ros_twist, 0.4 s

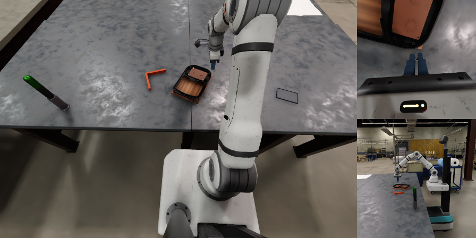R 651 -19 82, 3 -13 -99, 100 -3 3, 6. Base. Camera -12 153 658, 48 2 -88, 4 -100 0

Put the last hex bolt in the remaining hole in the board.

twist: {linear: {x: 0.022, y: 0.070, z: -0.073}, angular: {x: -0.10, y: 0.06, z: 0.03}}
gripper: {position: 0.000}
cmd_vel: {linear: {x: 0.000, y: 0.000}, angular: {z: 0.000}}
